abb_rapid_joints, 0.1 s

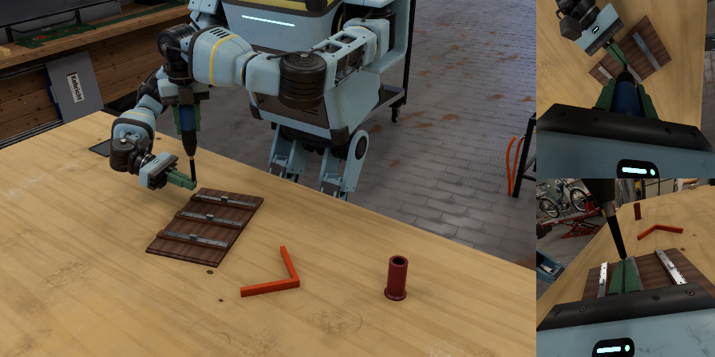R joints 50 27 -48 78 -61 70 -91, 429 -31 106, -26 94 -23, 96 26 0, 2. L joints 103 9 -81 96 86 -99 -39, 425 -23 266, 0 0 -100, -82 57 0, 35. Torso joints 472. Base. Camera 1262 930 836, -66 -56 -50, -63 78 -3
T_ROB_R: MoveAbsJ [49.9,26.7,-48.4,78.1,-61.4,70.3,-90.6], vmax, fine, tool0;
T_ROB_R: g_MoveTo 1.9;
T_ROB_L: MoveAbsJ [103.3,9.4,-81.2,95.5,86.4,-98.5,-39.3], vmax, fine, tool0;
T_ROB_L: g_MoveTo 35.2;
Set_torso [472.3];
Set_base [0.0,0.0,0.0];

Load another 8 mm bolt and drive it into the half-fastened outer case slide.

T_ROB_R: MoveAbsJ [50.1,26.6,-48.3,78.1,-61.2,70.4,-90.5], vmax, fine, tool0;
T_ROB_R: g_MoveTo 0.0;
T_ROB_L: MoveAbsJ [103.3,9.4,-81.2,95.6,86.4,-98.5,-39.2], vmax, fine, tool0;
T_ROB_L: g_MoveTo 0.4;
